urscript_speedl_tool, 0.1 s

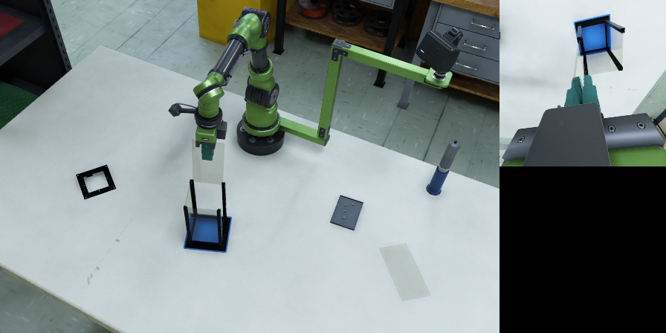R -99 1017 914, -6 100 1, -10 0 -99, 6. Camera 1326, 1 76 65, 100 -1 0

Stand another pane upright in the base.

speedl(in_tool([-0.022, -0.001, 0.006, -0.01, 0.09, -0.05]), a=5)
rq_move(254)
